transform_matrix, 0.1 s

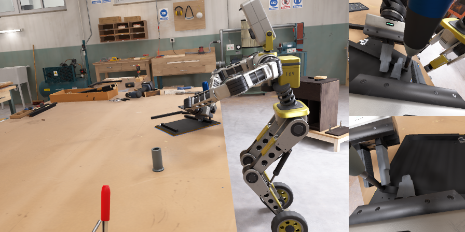R 436 131 23, 37 73 -58, 90 -44 1, 0. L 386 157 55, -42 -75 -51, -87 49 0, 24. Base. Camera 317 1846 521, 15 -95 -26, -99 -13 -8
right matrix: 0.250 0.897 0.365 0.436 0.519 -0.442 0.731 0.131 0.817 0.007 -0.576 0.023; gripper: 0.000
left matrix: -0.245 -0.873 -0.422 0.386 -0.443 0.488 -0.753 0.157 0.863 0.003 -0.506 0.055; gripper: 0.024
base: 0.000 0.000 0.000

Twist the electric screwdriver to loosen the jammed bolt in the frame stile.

right matrix: 0.277 0.893 0.355 0.435 0.551 -0.450 0.703 0.127 0.787 0.001 -0.617 0.001
left matrix: -0.240 -0.873 -0.425 0.387 -0.436 0.488 -0.756 0.157 0.867 0.003 -0.498 0.054; gripper: 0.000
